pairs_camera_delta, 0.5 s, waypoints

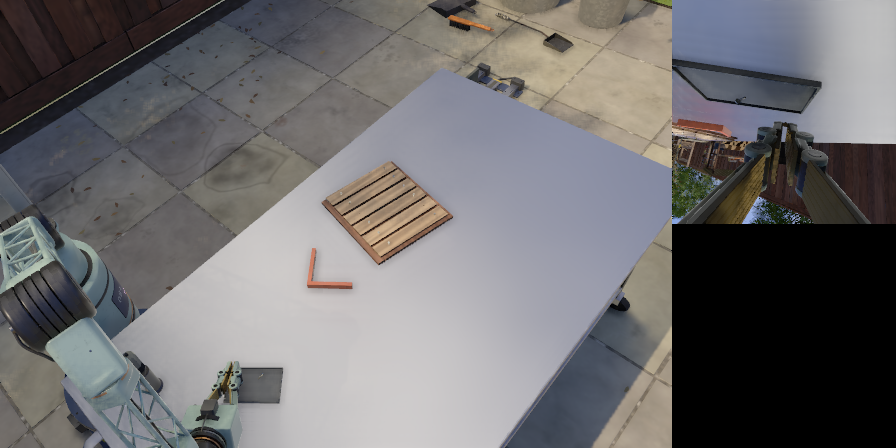R -268 382 1470, 7 -42 90, -99 5 10, 6. Base. Camera 1404, -10 -62 -78

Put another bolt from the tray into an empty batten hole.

position x=+103 y=-158 z=+81 rotation rx=-24.5 ry=+0.8 rz=+3.7 grip=-6 | base forward=+0 left=+0 turn_left=+0.0
